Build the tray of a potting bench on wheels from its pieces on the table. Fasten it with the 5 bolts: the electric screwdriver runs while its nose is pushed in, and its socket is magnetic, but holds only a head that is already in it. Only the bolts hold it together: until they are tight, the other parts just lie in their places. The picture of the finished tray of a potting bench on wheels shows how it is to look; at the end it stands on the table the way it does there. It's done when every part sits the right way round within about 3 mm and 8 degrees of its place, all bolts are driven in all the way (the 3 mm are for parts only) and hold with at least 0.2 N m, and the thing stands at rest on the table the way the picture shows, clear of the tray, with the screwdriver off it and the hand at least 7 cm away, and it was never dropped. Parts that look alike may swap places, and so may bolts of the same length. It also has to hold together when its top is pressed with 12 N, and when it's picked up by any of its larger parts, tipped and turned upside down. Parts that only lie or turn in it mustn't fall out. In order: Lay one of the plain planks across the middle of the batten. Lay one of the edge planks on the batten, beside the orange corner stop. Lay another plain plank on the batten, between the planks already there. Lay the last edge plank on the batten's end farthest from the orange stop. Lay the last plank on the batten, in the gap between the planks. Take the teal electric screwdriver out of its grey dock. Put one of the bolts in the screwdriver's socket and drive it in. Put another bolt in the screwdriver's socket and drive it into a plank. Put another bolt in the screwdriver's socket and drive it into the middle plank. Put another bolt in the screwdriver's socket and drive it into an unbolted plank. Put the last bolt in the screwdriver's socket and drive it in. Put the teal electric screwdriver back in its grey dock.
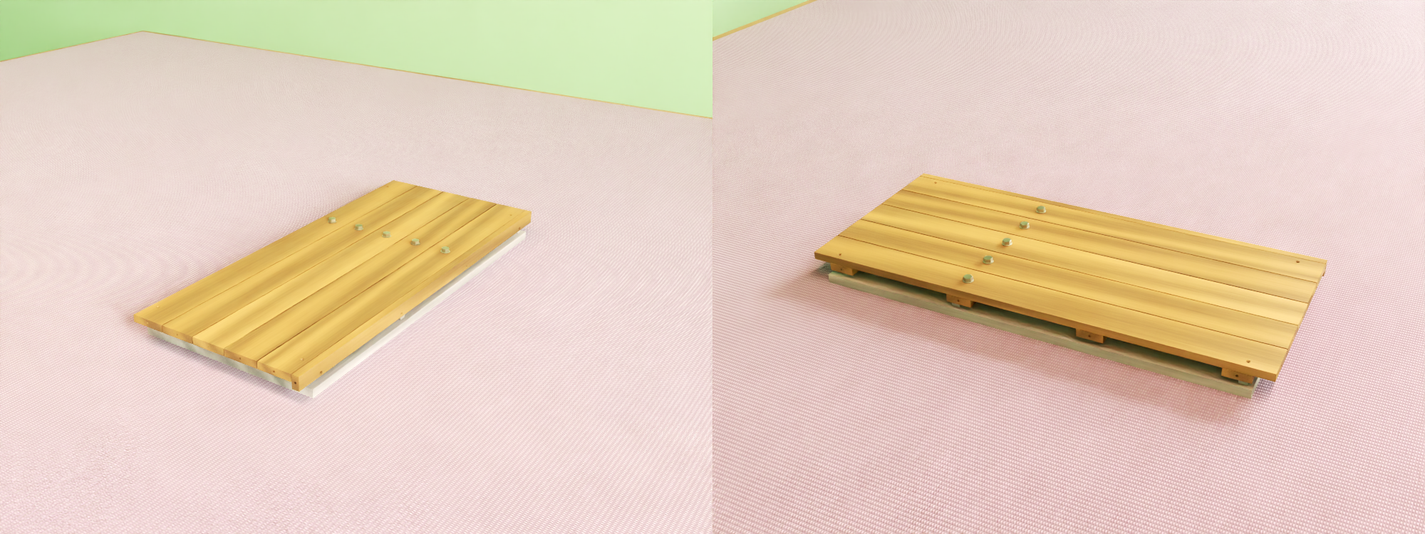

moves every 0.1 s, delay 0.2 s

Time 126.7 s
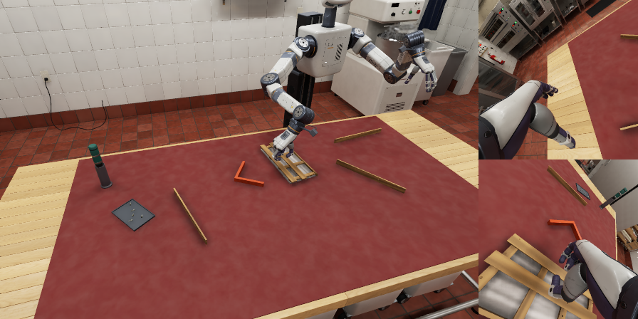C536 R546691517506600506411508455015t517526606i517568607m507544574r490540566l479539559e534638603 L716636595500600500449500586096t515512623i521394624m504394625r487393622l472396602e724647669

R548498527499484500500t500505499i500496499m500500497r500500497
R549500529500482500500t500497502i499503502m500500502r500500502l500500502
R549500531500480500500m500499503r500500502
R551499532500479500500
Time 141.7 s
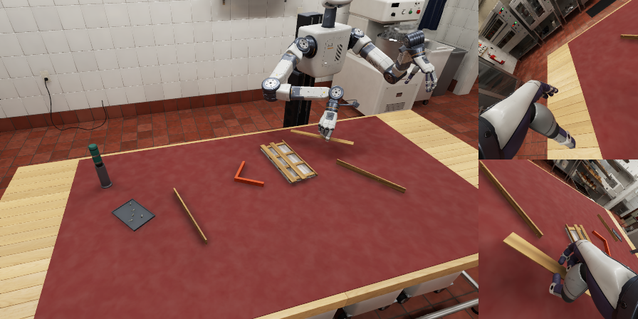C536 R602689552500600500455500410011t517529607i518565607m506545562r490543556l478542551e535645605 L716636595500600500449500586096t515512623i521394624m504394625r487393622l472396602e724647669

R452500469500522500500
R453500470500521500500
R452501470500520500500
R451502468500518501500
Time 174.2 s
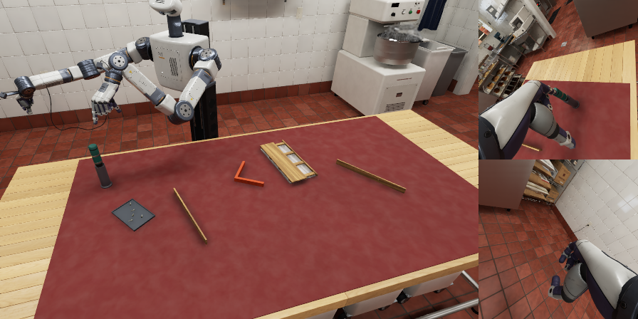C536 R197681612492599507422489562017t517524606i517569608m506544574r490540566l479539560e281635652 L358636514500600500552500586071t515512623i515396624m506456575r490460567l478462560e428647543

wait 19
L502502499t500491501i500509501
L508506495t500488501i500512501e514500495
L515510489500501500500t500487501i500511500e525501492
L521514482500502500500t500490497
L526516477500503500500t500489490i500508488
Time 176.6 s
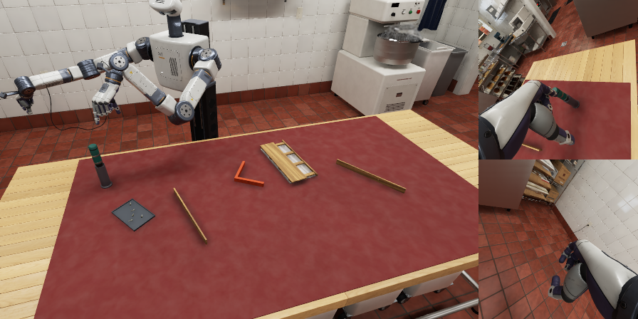C536 R197681612492599507422490562017t517524606i517569608m506544574r490540566l479539560e281635652 L359637514501600500552500586059t515505624i515405627m506456575r490460567l478462560e429647542

L532519473500504500500t500487483i500512482
L537521470500505500500i501510484
L542525467500507500500t501489491i501509492
L543526467500507500500t501489497i501510499
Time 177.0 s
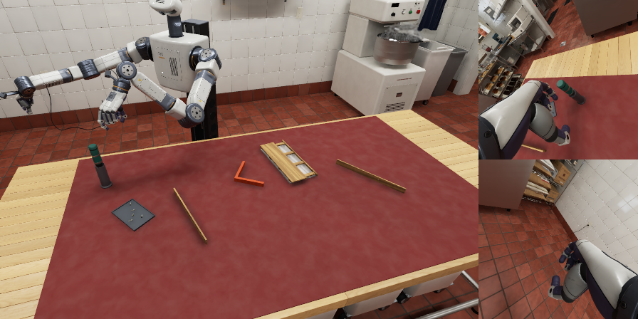C536 R197681612492599507422490562017t517524606i517569608m506544574r490540566l479539560e281635652 L369642505501600500555500584036t516489615i515419616m506456575r490460567l478462560e441650540

L542527467500508500500t501490499i501511500
L541527468500508500500t501492500i501505500
L541525469500509500500t500501500i500502499r500500499
L542523469500509501500t500497498i501507497m500500498r500499498l501499498
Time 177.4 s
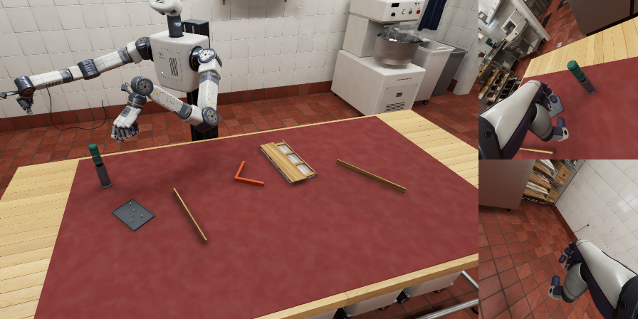C536 R197681612492599507422489562017t517524606i517569608m506544574r490540566l479539560e281635652 L385652492501600500563500578017t517476607i517431608m506456575r490460567l478462560e458655541

L542522468500509501500t501489494i503516492m500500497r500500497l501500497e524503505
L541523468500508500500t502481492i504520490m500500497r500500497l501499497
L542526467500508500500t500502502i499494503m500500502r500500501l500500502
L543526466499508500500m500500502l500500502
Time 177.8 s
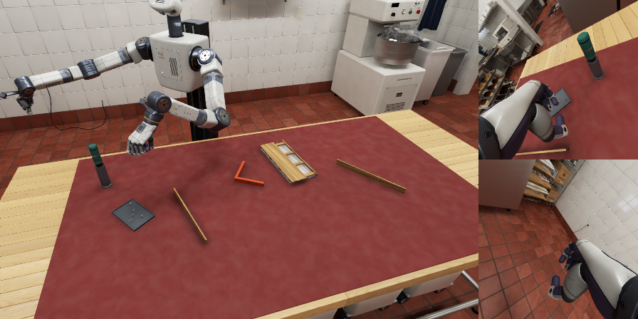C536 R197681612492599507422489562017t517524606i517569608m506544574r490540566l479539560e281635652 L401662480500600500572500570007t517470605i519440605m506456573r490460565l479461558e470656543

L544526467499508500500t499510504m500500502
L544524469500508500500t500504501l500500501
L542523469500507500500
L540524469500506500500
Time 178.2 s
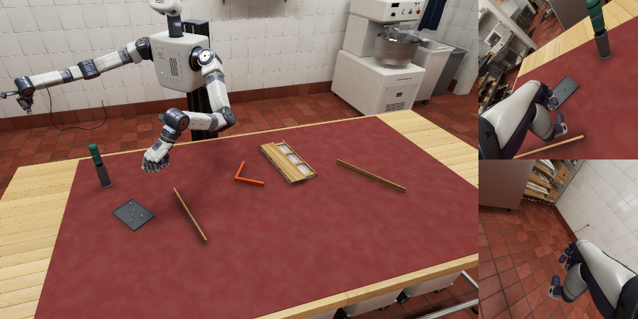C536 R197681612492599507422489562017t517524606i517569608m506544574r490540566l479539560e281635652 L418672466501600500579500561010t517471606i518435608m506456574r490460566l479461559e476655544

L539526469499505500500
L536528473499504500500
L528527479
L518525487499501499500
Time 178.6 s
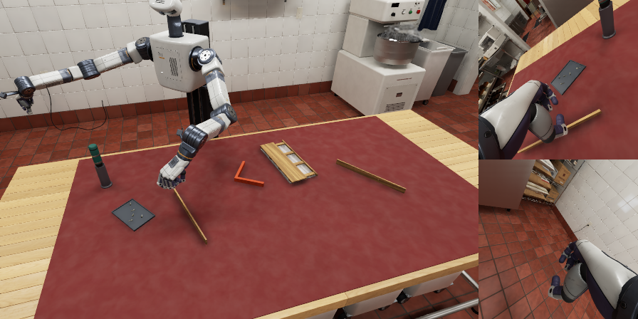C536 R197681612492599507422489562017t517524606i517569608m506544574r490540566l479539560e281635652 L434682454500600501584499554011t517472606i518434608m506456574r490460566l479461560e476650541

L509521494
L503517498
hold
L500504500500500500500
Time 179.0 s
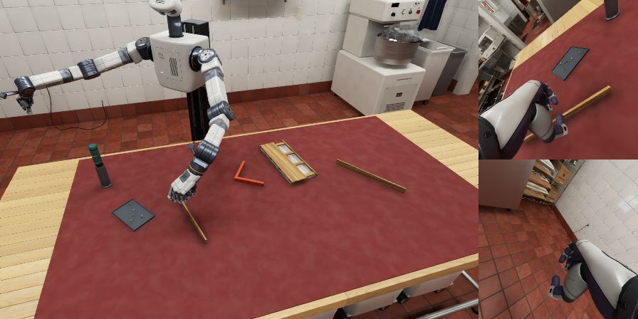C536 R197681612492599507422489562017t517524606i517569608m506544574r490540566l479539560e281635652 L442691448501600500586500552011t517472606i518434608m506456574r490460566l479461560e473646538

L500500500
hold
hold
hold
hold
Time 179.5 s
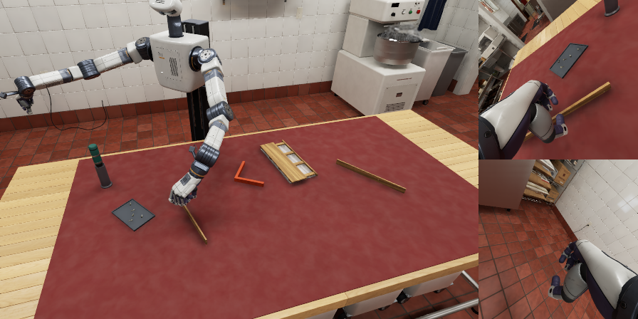C536 R197681612492599507422489562017t517524606i517569608m506544574r490540566l479539560e281635652 L442694448501600500586500552011t517472606i518434608m506456574r490460566l479461560e473647538

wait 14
L500502500
L500509498
L500515497
L500516497
L501513498t500499500i500501500
L501509500t501494498i501506498m500500499r500500499l500500499
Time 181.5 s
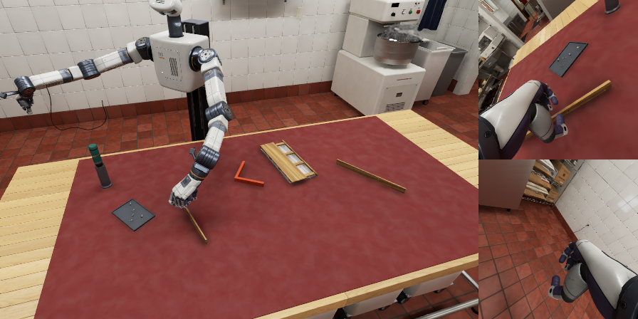C536 R197681612492599507422489562017t517524606i517569608m506544574r490540566l479539560e281635652 L442697447501600500586499552011t517472606i518434608m506456574r490460566l479461560e471646538

L503505501t501488496i502512495m500500497r500500497l500500497
L504502501t502483493i503515492l501500497
L506501502t501488495i502511495m500500497r500500497l501499497
L505501503t499507502i498493504m500500502r500500502l500500502
